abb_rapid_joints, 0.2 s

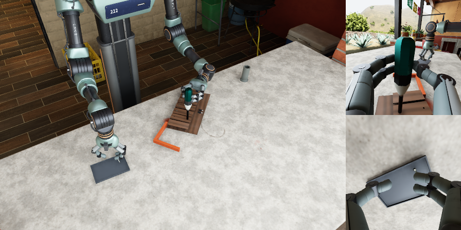R joints 24 12 66 9 -91 -65, 537 -347 33, -1 -4 -100, 50 86 -4, 36, tips 0 -28 129, 12 25 131, -12 25 131. L joints 0 5 77 106 -63 -17, 516 73 164, 49 -87 6, -87 -50 0, 27, tips 0 23 145, 12 -21 147, -12 -22 146. Torso joints 781. Base. Camera 1252 -496 964, -59 39 -70, 55 84 0
T_ROB_R: MoveAbsJ [23.6,12.1,66.5,8.9,-90.6,-64.6], vmax, fine, tool0;
T_ROB_R: g_MoveTo 35.8;
T_ROB_R: Set_thumb [0.0,-28.2,129.4];
T_ROB_R: Set_index [11.5,24.8,130.7];
T_ROB_R: Set_middle [-11.5,24.5,130.7];
T_ROB_L: MoveAbsJ [-0.1,5.3,77.0,106.2,-63.3,-16.7], vmax, fine, tool0;
T_ROB_L: g_MoveTo 27.1;
T_ROB_L: Set_thumb [0.0,22.9,144.9];
T_ROB_L: Set_index [11.5,-21.1,146.7];
T_ROB_L: Set_middle [-11.5,-21.5,146.0];
Set_torso [780.8];
Set_base [0.0,0.0,0.0];

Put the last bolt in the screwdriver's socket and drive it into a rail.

T_ROB_R: MoveAbsJ [23.6,11.6,68.3,8.8,-90.9,-50.0], vmax, fine, tool0;
T_ROB_R: g_MoveTo 23.0;
T_ROB_R: Set_thumb [0.0,-25.2,129.4];
T_ROB_R: Set_index [11.5,12.8,130.7];
T_ROB_R: Set_middle [-11.5,12.5,130.6];
T_ROB_L: MoveAbsJ [-0.1,5.4,76.2,105.9,-63.2,-16.8], vmax, fine, tool0;
T_ROB_L: g_MoveTo 12.0;
T_ROB_L: Set_thumb [0.0,-4.6,132.7];
T_ROB_L: Set_index [11.5,1.0,138.3];
T_ROB_L: Set_middle [-11.5,-0.8,138.3];
